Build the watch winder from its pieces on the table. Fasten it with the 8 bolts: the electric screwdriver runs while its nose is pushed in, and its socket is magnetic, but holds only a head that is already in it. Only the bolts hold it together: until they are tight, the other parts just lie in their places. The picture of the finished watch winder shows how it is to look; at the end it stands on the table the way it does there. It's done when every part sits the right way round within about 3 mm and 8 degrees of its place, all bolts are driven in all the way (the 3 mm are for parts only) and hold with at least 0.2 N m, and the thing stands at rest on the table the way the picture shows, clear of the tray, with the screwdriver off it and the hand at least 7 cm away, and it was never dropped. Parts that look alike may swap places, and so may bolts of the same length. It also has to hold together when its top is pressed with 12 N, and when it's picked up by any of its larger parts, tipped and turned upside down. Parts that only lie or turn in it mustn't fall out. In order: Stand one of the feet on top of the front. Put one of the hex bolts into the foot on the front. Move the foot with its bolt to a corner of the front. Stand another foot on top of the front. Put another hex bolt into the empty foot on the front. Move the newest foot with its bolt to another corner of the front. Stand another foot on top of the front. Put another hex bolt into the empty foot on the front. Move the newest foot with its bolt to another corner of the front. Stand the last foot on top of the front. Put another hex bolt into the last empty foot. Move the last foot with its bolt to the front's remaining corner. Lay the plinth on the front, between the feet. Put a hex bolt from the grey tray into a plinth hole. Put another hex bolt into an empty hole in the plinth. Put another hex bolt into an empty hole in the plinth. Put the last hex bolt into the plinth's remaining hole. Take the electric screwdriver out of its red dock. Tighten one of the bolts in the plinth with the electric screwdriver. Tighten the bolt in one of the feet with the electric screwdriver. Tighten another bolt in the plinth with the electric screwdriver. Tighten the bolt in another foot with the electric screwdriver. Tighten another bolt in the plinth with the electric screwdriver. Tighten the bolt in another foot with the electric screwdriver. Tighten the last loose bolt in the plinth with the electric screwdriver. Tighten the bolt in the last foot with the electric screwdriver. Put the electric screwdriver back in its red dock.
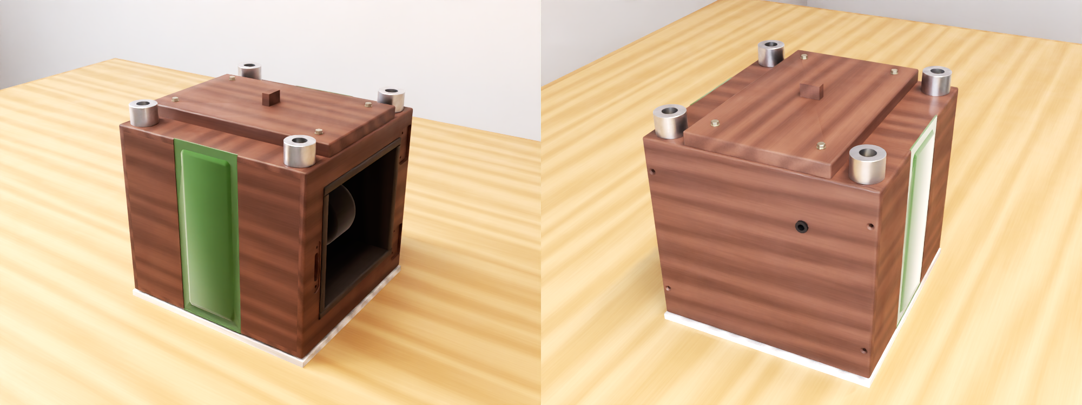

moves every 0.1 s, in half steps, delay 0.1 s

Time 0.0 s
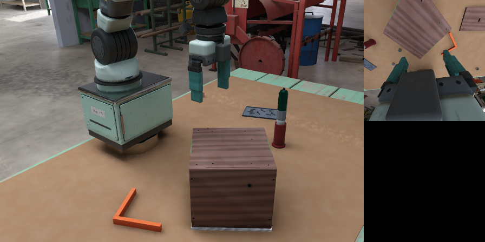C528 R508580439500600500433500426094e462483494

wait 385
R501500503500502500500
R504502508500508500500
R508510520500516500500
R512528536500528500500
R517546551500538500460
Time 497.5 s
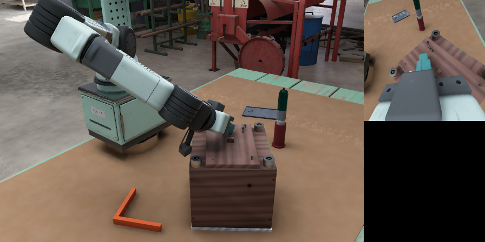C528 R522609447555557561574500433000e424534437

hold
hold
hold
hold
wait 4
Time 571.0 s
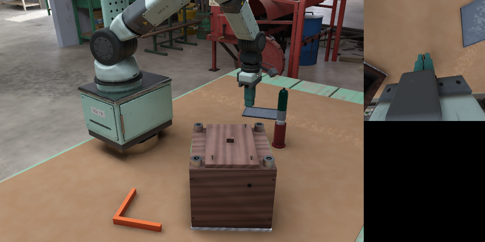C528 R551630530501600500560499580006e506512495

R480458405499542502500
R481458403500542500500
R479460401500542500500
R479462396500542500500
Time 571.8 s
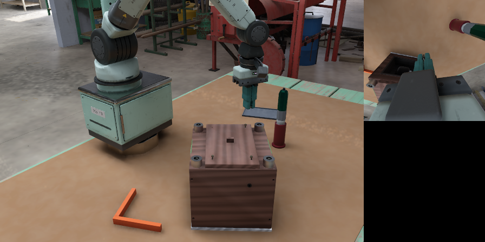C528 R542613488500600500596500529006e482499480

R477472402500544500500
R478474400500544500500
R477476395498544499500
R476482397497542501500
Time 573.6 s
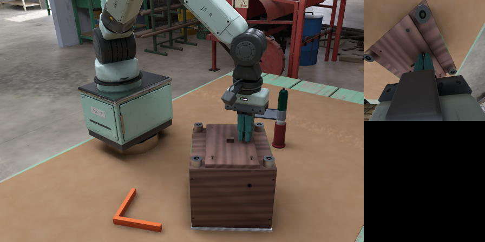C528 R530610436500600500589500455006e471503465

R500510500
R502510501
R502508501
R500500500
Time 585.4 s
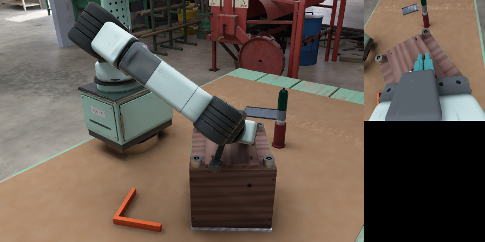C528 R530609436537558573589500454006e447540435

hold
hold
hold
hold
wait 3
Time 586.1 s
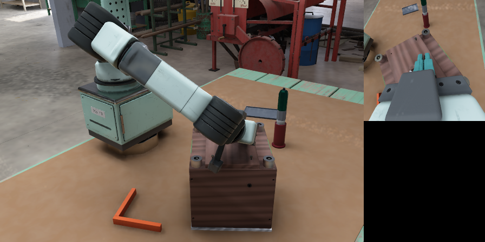C528 R530609436537558573589500454006e447540435

hold
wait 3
R500492500
R500480500499500502500
R495464507489500507500
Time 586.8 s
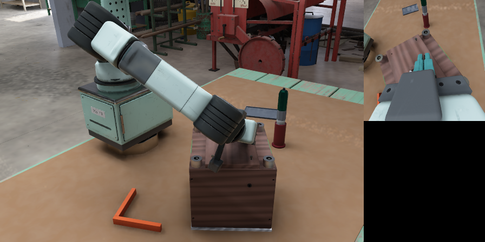C528 R530608436537558573589500454006e447539435

R489456517476500512500
R484462526463500518500
R481474529455500524500
R477484532450500526500
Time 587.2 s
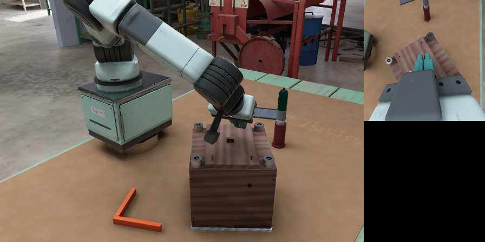C528 R527600440531574559589500454006e446524442

R475490531450500526500
R477498534450498526500
R477504534450498526500
R479506535450500526500
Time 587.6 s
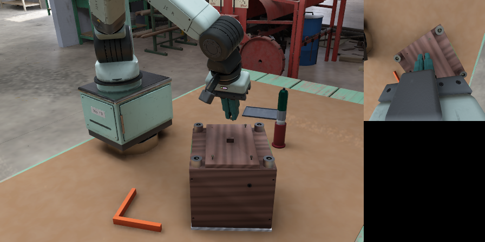C528 R522599447514595528589500455006e451502459

R479506535450500526500
R479510535450500526500
R480512537449500528500
R481516534452500525500
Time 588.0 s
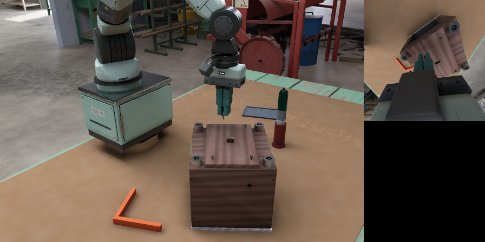C528 R518601454496600492589500454006e461489479

R481516529457500523500
R483516522465500519500
R489516517471500515500
R491514512479500509500
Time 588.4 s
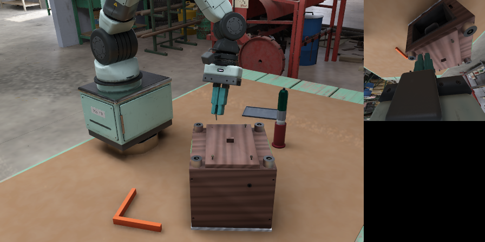C528 R514604460482592464589500455006e473487492

R495512507487500506500
R499508504
hold
R500500500
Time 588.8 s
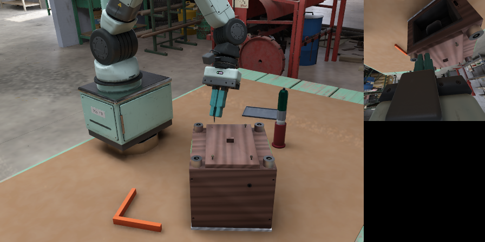C528 R513606461479588457589500455006e478489494

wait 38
R499502497
R496502494
R495502492
R495502492
R495502492
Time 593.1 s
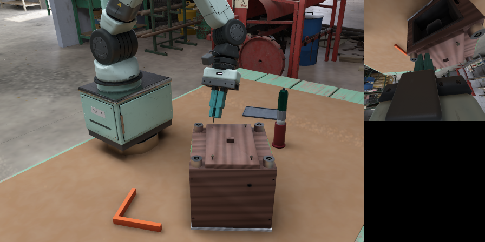C528 R513606460479588457589500455006e478489494

R495502492
R496504492
R498508495
R499508497
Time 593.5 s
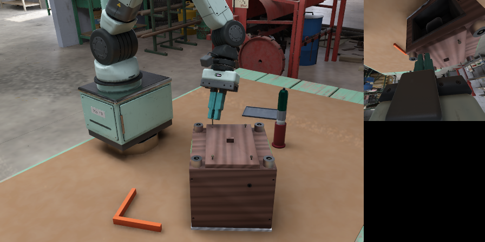C528 R512607458479588457589500455006e478489493

R500506500
R500506500
R500506500
R500506500
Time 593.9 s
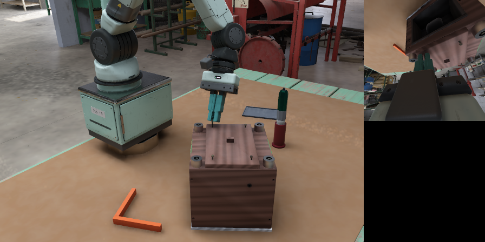C528 R512608458479588457589500455006e479490492

R501506498
hold
hold
R500500500
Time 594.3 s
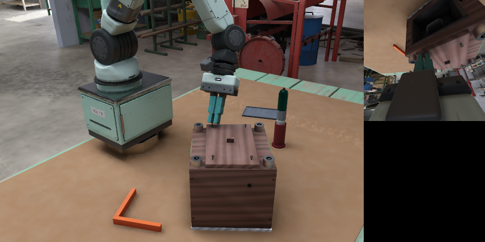C528 R512610458478588457589500455006e479491492

hold
hold
R500500500500500500514
R500500500500500500505
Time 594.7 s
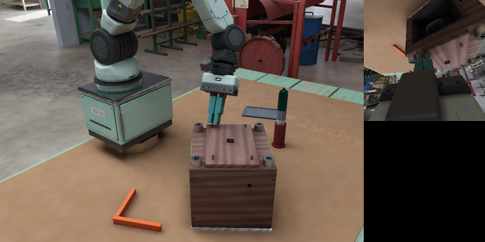C528 R512610458479588457589500455006e479491492

hold
hold
hold
hold
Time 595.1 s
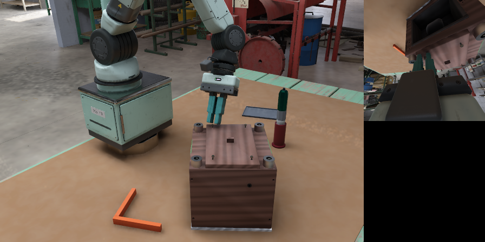C528 R512610458479588457589500455011e479491492

hold
hold
hold
hold
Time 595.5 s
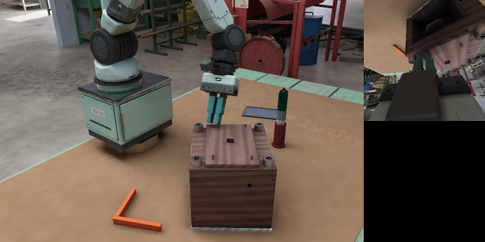C528 R512610458479588457589500455011e479491492

hold
hold
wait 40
R500494500
R502482501
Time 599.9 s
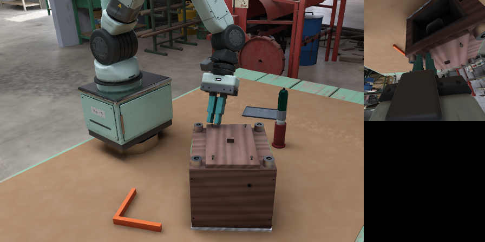C528 R512610458479588457589500455011e479491492

R514470509503506499500
R531460525506512496537
R554462544511520493500
R572470559514526492500
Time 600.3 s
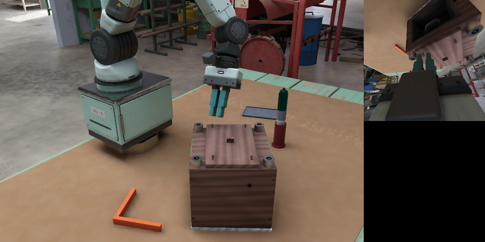C528 R515604460478589460587499451011e477489494

R580482566516530491500
R585488570515532488500
R584494572516534487500
R585498574514534486500
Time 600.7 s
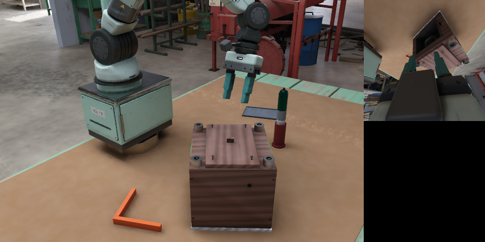C528 R531599473477594474575500434048e482491494

R584504572512532485500e539528498
R588508573513532483500
R588508573513532483500
R586508568511532483500
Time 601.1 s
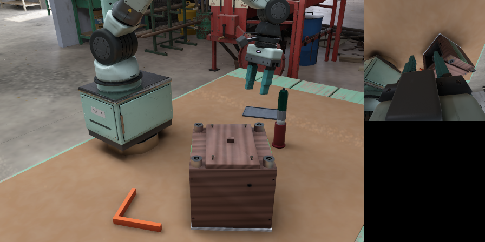C528 R549599489483598488557500418048e491497494

R583510565509532482500
R576514560506528483500
R566514552506524485500
R551514540505520487500
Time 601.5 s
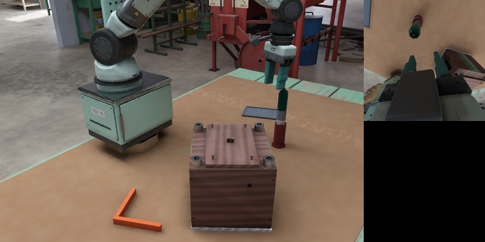C528 R566601503493600497537500407048e499503498

R534512528503514491500
R521510518502508494500
R511506511
hold
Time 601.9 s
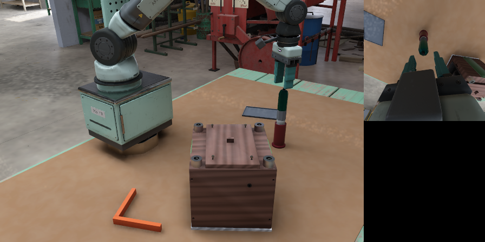C528 R574604510500600500527500404048e503506501

hold
hold
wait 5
R500506500
R502514501
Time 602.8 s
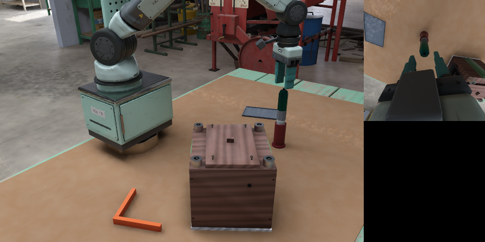C528 R575604510500600500527500404048e504506501

R502532501500498500500
R502550501500496500500
R502562501500496500500
R502566501
